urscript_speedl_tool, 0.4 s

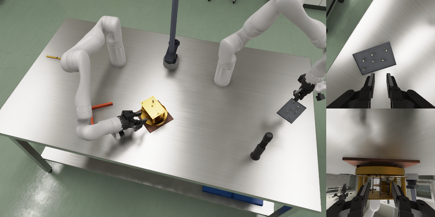R -131 1171 726, 71 46 53, -61 2 79, 44. L 684 1090 795, -2 100 1, -92 -1 -40, 24. Camera 1235, -1 83 56, 100 1 0

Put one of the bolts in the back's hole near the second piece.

speedl(in_tool([0.000, 0.000, 0.000, 0.00, 0.00, 0.00]), a=5) # right
rq_move(122) # right
speedl(in_tool([0.019, 0.014, 0.002, -0.02, 0.00, 0.67]), a=5) # left
rq_move(185) # left
